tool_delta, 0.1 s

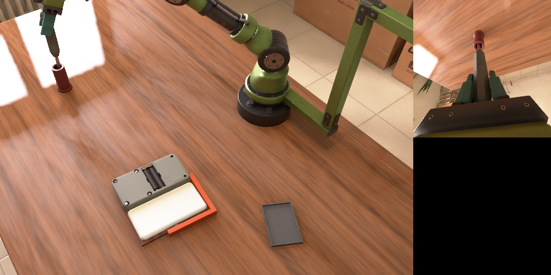R -453 676 994, -41 91 -10, 33 4 -94, 34. Camera 912, 0 76 65, 100 0 0

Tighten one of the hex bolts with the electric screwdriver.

R502510473502494496490
